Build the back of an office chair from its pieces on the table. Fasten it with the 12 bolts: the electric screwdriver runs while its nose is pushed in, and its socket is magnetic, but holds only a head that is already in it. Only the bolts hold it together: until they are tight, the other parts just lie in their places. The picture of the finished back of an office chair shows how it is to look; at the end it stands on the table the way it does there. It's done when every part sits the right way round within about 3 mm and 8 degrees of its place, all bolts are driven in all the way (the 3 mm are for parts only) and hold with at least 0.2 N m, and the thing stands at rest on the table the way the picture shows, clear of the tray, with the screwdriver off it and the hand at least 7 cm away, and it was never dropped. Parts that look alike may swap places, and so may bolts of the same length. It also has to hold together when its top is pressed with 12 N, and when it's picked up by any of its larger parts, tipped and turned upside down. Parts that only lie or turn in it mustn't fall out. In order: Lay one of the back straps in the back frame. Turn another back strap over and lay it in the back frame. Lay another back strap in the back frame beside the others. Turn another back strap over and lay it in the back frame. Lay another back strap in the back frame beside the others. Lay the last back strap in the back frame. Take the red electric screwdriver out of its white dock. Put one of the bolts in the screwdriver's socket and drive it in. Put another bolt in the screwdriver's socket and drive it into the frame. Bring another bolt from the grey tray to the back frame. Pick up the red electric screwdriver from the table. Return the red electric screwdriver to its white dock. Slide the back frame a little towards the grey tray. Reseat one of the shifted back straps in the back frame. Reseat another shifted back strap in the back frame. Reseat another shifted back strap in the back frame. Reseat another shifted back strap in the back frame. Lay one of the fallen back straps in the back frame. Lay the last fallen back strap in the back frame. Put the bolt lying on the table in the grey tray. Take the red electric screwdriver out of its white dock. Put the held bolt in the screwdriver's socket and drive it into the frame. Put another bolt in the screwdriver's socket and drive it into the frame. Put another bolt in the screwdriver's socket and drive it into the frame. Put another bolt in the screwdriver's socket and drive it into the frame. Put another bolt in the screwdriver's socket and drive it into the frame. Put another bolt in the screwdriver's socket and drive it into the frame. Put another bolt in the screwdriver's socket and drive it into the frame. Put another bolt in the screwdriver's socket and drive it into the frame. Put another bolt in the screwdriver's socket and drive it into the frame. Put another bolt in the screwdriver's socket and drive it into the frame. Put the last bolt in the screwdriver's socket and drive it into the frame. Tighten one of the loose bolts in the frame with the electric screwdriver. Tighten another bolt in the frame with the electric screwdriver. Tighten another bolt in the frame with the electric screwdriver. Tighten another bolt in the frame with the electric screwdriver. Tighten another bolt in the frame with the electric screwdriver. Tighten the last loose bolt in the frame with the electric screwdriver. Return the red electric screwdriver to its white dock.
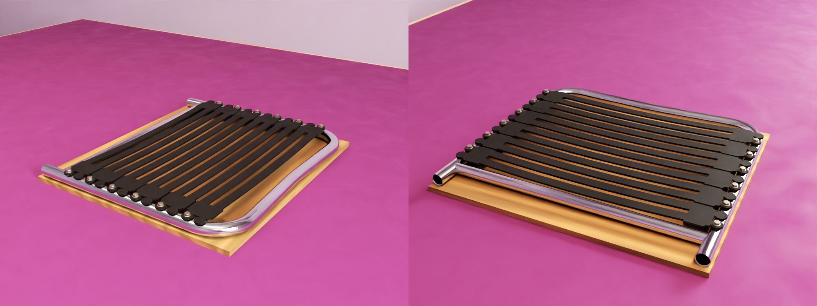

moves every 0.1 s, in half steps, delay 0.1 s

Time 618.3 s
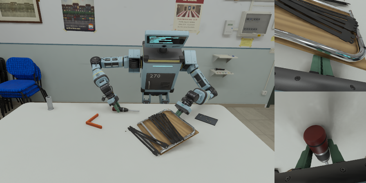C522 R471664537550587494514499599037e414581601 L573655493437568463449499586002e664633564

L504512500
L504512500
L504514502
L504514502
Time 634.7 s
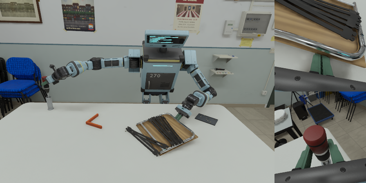C522 R325610543417550523526499597037e416580593 L575662493437568463449499586002e664634567

R500510500
R500510500
R500510502
R500510502
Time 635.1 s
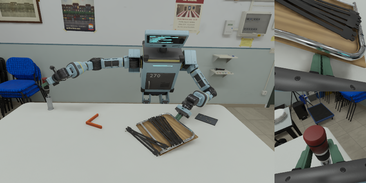C522 R325612543417550523526499597037e416580592 L575662493437568463449499586002e664634567

R500510500
R500510500
R500510500
R500508500
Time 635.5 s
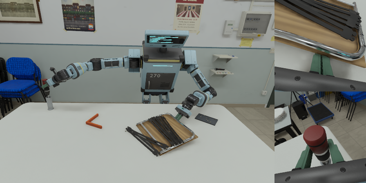C522 R325615543417550523526499597037e416581592 L575662493437568463449499586002e664634567

R500508500
R500510500
R502510500
R502508500
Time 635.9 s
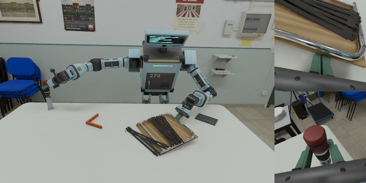C522 R325618543417550523526499597037e416582591 L575662493437568463449499586002e664634567

R500508500
R500506500
R500504500
hold
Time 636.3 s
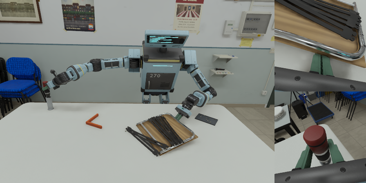C522 R325620543417550523526499597037e416582591 L575662493437568463449499586002e664634567

hold
hold
hold
hold
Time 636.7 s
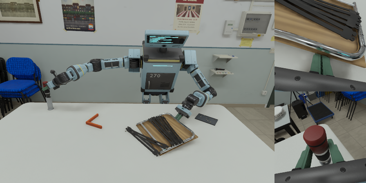C522 R325620543417550523526499597037e416582591 L575662493437568463449499586002e664634567

hold
R500500500
R500504500
R500508500
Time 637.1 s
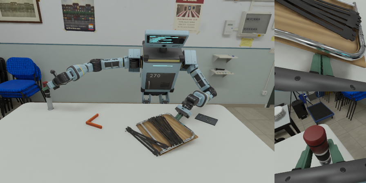C522 R324620543417550523526499597037e416582591 L575662493437568463449499586002e664634567

R500506500
R502506500
R502506500
R500502500
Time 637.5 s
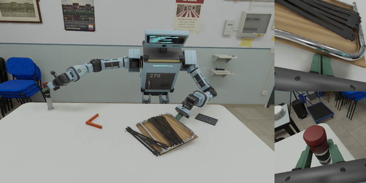C522 R325622543417550523526499597037e416583590 L575662493437568463449499586002e664634567

hold
R500500500
hold
R500502502
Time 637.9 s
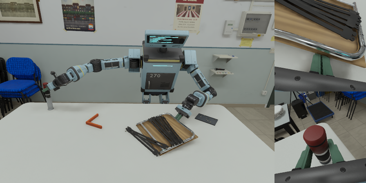C522 R325622543417550523526499597037e416583590 L575662493437568463449499586002e664634567

hold
hold
R498502500
L500498500
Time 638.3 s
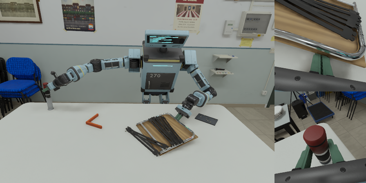C522 R325622543417550523526500597037e416583590 L575662493437568463449499586002e664634567

hold
hold
hold
Re500514504
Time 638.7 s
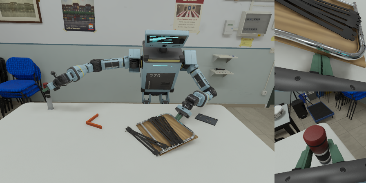C522 R325622543417550523526499597037e416583590 L575662493437568463449499586002e664634567

R498504502500500500533
hold
R498500500
hold
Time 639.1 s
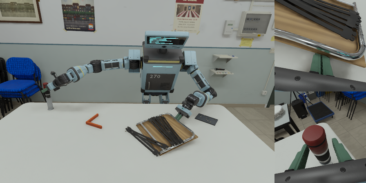C522 R324623543417550523526499597064e416585591 L575662493437568463449499586002e665636566

hold
hold
hold
R506498498
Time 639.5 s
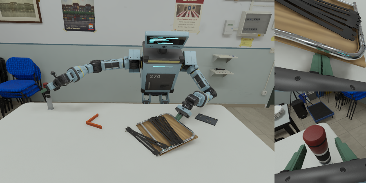C522 R325623543417550523526499597070e416585591 L575662493437568463449499586002e665636566

R514494497
R522486494
R529482492
R539478489
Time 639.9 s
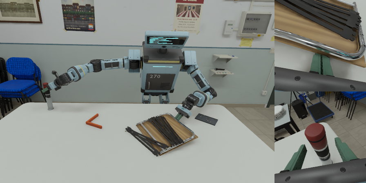C522 R328621542417550523526499597070e416584592 L575662493437568463449499586002e665636566

R541470489
R533456491
R525444492
R514428495
